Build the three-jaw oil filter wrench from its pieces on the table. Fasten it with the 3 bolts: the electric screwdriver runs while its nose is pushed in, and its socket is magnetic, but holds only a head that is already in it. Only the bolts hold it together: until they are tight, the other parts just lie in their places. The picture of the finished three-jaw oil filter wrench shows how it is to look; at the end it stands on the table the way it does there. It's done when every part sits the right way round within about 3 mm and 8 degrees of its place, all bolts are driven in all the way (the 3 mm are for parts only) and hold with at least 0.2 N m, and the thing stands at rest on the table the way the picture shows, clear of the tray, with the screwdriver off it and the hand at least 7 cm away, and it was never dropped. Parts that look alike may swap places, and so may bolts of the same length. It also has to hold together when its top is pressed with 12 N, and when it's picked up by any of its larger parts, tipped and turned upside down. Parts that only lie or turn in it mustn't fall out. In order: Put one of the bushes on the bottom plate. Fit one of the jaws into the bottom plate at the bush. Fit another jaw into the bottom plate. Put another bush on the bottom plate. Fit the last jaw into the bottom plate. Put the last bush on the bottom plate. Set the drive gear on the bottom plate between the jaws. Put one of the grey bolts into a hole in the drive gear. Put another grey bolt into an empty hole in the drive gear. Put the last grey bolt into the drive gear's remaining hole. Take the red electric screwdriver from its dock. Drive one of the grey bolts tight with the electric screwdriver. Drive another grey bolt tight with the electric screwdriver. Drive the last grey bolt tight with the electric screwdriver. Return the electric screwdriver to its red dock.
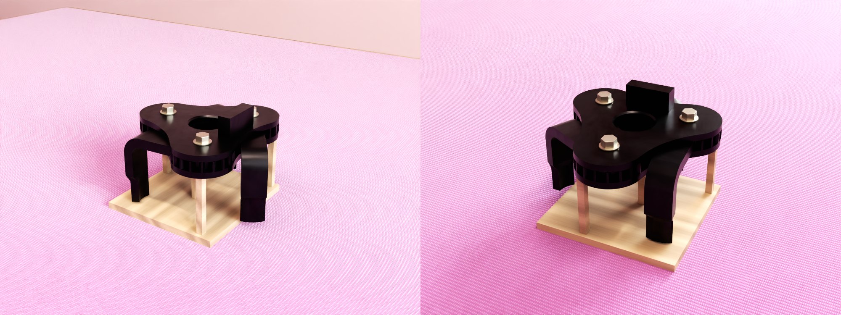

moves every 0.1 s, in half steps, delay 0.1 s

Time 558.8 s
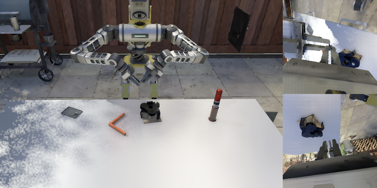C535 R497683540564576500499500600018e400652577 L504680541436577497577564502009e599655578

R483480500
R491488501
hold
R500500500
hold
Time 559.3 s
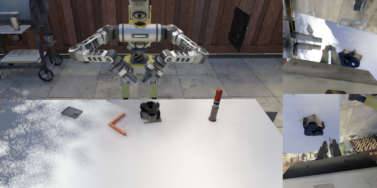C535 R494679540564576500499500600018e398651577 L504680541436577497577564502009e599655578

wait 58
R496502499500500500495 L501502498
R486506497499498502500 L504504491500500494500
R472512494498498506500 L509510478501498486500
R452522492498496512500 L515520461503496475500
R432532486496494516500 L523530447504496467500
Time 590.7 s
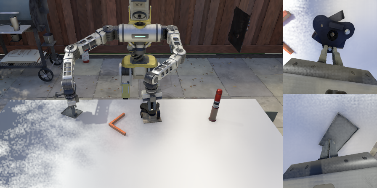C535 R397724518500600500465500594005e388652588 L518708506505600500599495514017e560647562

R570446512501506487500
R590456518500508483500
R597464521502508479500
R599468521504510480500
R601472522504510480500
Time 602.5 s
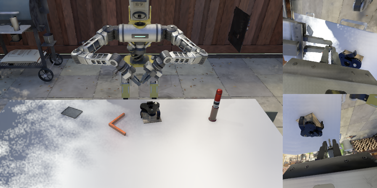C535 R500684540565576501498501600018e402654575 L502681540436577499577564501009e597656577

R478472502
R483476500
R487486499
R494494500
hold
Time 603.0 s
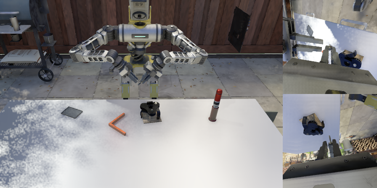C535 R495679540565576501498501600018e399652577 L502681540436577499577564501009e597656577

hold
hold
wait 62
R496500499497498501500 L501502498501496498500
R486502497493490508500 L502504494507490494500
R469502497483478517500 L502508490514482491500
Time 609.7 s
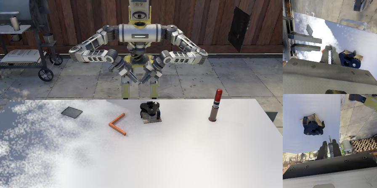C535 R494679540563578501495503600018e399651577 L502682540438578498578562506009e597655577

R450504496473462526500 L503514482525468486500
R433504495467448534500 L505522476532454478500
R421504493467438541500 L507524471536444473500
R417504491470430544500 L508526469537436471500
R415502493474426546500 L506526468535432471500
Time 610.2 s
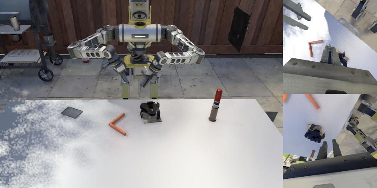C535 R475680538533594501443519580018e398644576 L504687533456590500574536557009e588651571

R419502494481428542500 L504526467529430470500
R425502494487434538500 L506526468525430469500
R442500495492446531500e500476500 L508526469522428470500
R463498496496464520500 L508526469518426470500
R481502499499480513500 L509524471511430472500
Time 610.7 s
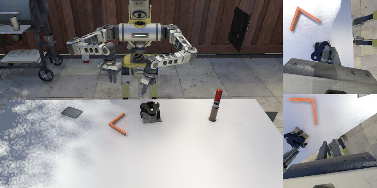C535 R458679537502600500407502536018e398638576 L506694524483599502524503597009e574645565

R492504499 L508522475508440475500
L506512479503454482500
L504508489501470487500
L503504493500484494500
L501502498501494498500
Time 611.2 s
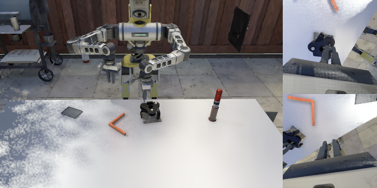C535 R457680536499600500406499533018e398638576 L507698520499600502486498599009e565643563

L500500500
hold
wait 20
L500502500
L501508498
L500518496
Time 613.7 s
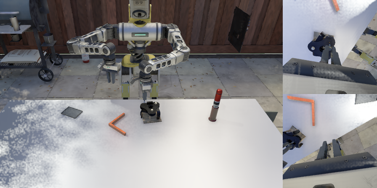C535 R457680536499600500406500533018e398638576 L507699520499600502486498599009e565644563

L499522497
L500518500
L500510500
hold
hold
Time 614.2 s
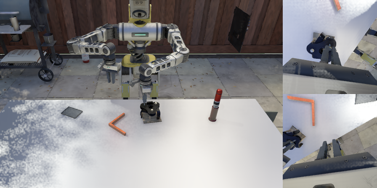C535 R457680536499600500406500533018e398638576 L507702519499600502486498599009e564646563

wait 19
L500502500
L500504500
L500506500
L500506500
L500506500
L500508500
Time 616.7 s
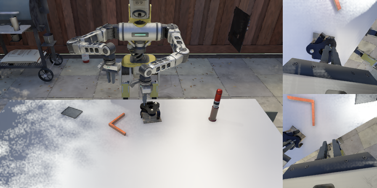C535 R457680536499600500406500533018e398638576 L507704519499600502486498599009e564646563

L500508500
L500508500
L500508500
L500508500
L500506500
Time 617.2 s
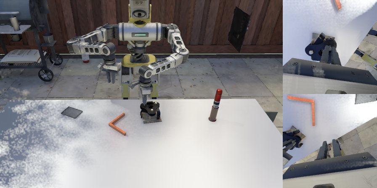C535 R457680536499600500406500533018e398638576 L507706519499600502486498599009e564647563

L500506500
L500508500
L500510500
L500508500
L500508500
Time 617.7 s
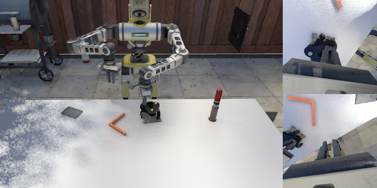C535 R457680536499600500406500533018e398638576 L507708519499600502486498599009e564648563

L502508501
hold
R500500500
hold
L500500500
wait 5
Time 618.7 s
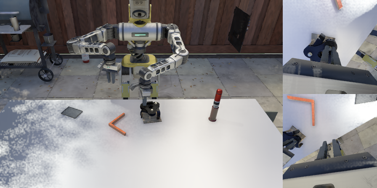C535 R457680537499600500406500533018e398638576 L507709519499600502486498599009e564648563

hold
hold
hold
L500500500500500500514
L500500500500500500508
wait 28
L500492500
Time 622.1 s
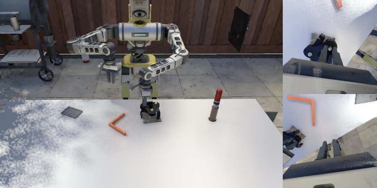C535 R457680537499600500406500533018e398638576 L507709519499600502486498599017e564648563

L501480498
L514462497
L536446495500502500539
L565444493
L585452492500502500500
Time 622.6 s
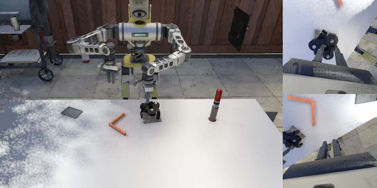C535 R457680537500600500406500533018e398638576 L515698518498600502487498599056e571643564

L595462492501504498500
L599468494501504498500
L600472492
L601474488500504500500
L601472488
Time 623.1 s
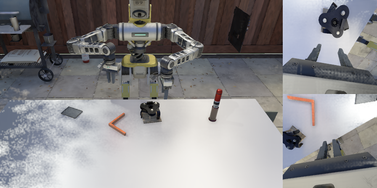C535 R457680537500600500406500533018e398638576 L542689516499600502490498599056e589639570

L602470492501504498500
L604472493
L604472491498502499500
L602472491498504499500
L604472491
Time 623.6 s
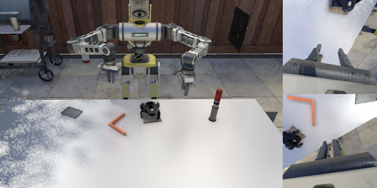C535 R457680537500600500406500533018e398638576 L570681514499600501493499600056e602635578

L604472491501502498500
L602472491501504498500
L602474492
L600474492498504499500
L595476492
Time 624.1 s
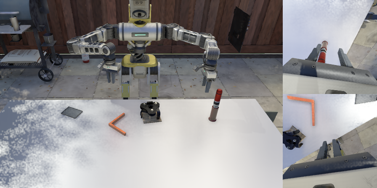C535 R457680537499600500406500533018e398638576 L599673511499600501497499600056e606631581

L587478491499502497500
L567482494
L541488494501502498500
L521494495
L508498497
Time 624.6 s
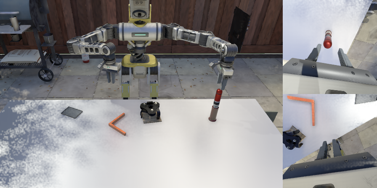C535 R457680537499600500406500533018e398638576 L614669510500600501498499600056e603628579

L503500499498500499500
hold
hold
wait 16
L498500499
L496508494
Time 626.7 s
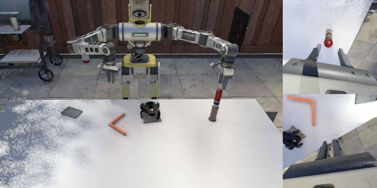C535 R457680537499600500406500533018e398638576 L615669510500600500498500600056e603628579

L494518489
L493534491
L495546496
L499552497
L501554498
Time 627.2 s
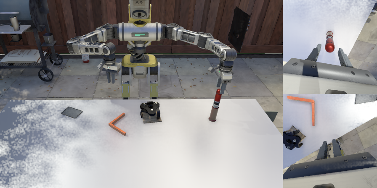C535 R457680537499600500406500533018e398638576 L613677508500600501498499600056e603632578

L500552500
L500548500
L500540500
L500528500
L501514498
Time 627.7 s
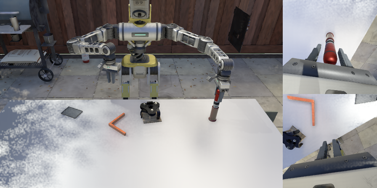C535 R457680537499600500406500533018e398638576 L613690508500600501498499600056e603637579

hold
hold
L502498501500500500460
L502498501500500500460
L500500500500500500460
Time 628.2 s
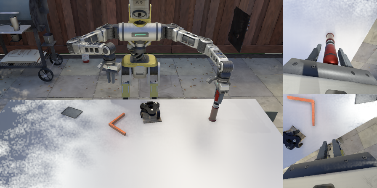C535 R457680537499600500406500533018e398638576 L613691508500600501498499600033e603638579

L501500498500500500490
L500500500500500500490
L500500500498500499490
hold
hold
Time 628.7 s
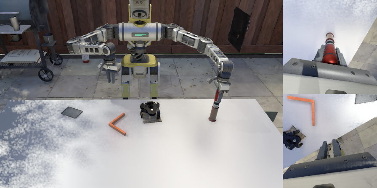C535 R457680537499600500406500533018e398638576 L613691508500600500498500600034e604638579

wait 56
L501498498
L499488497
L499474497
R500500500 L500452500
L499432502
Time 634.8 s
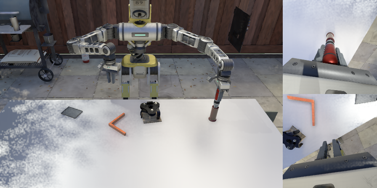C535 R457680536499600500406499533018e398638576 L613686508500600500498500600034e603635579

L499422502
L498422499
L500424500
L493428502
L463436507500498500500
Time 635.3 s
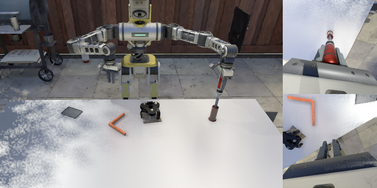C535 R457680536499600500406499533018e398638576 L613665508500600500498500600034e600626577

L431450512
L412470515502496501500
L404490516
L397504516501496503500
L395512515499494502500
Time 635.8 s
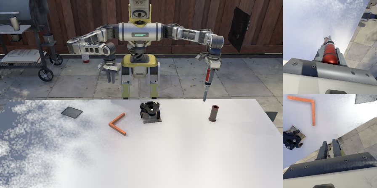C535 R457680536499600500406499533018e398638576 L590659511500600500495500600034e602625579

L397512516500494500500
L397508518502496501500
L397506518501496503500e478490485
L395504515499496502500
L397504516500496500500e466488478
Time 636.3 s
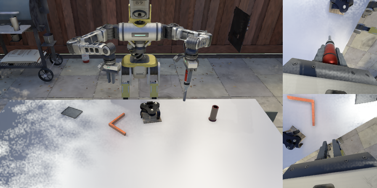C535 R457680536499600500406499533018e398638576 L561662516500600500490500600034e597625575

L395506517500496500500
L397506518500496500500
L400508519500496500500
L409506518499496502500
L419504516501496503500
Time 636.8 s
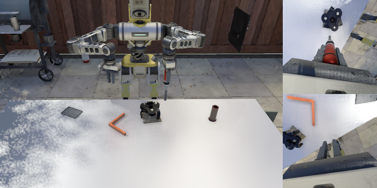C535 R457680536499600500406499533018e398638576 L534664520501600500486500599034e585625568

L443502510
L466500506500498500500
L486498503
hold
L500498500
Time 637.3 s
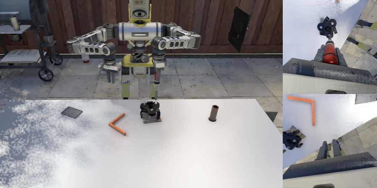C535 R457680536499600500406500533018e398638576 L525665522500600501485499599034e580625566

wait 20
L500500500
L500506500
L500514500
L501518498
L501518498
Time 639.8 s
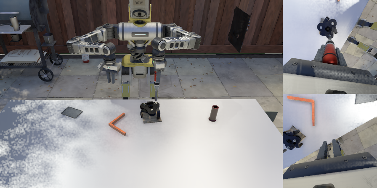C535 R457680536499600500406500533018e398638576 L525667522500600501485499599034e580626566

hold
hold
hold
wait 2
L499498502
hold
